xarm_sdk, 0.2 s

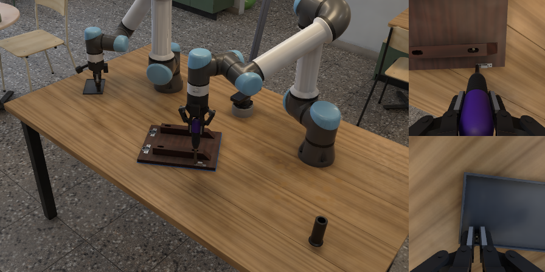R 337 -626 789, 0 -1 -100, -61 -79 0, 7. L 455 102 955, 1 0 -100, -50 87 -1, 31. Camera 1465 943 1866, -63 -50 -59, -64 77 4
right.set_servo_cartesian([337.0, -626.5, 789.4, 179.8, -0.4, -37.9])
right.set_gripper_position(65)
left.set_servo_cartesian([454.6, 101.8, 955.2, -179.5, 0.6, -149.9])
left.set_gripper_position(310)

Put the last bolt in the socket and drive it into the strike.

right.set_servo_cartesian([336.9, -626.1, 788.6, 180.0, 0.0, -37.9])
right.set_gripper_position(36)
left.set_servo_cartesian([453.8, 101.9, 950.0, -179.5, 0.3, -149.9])
left.set_gripper_position(212)
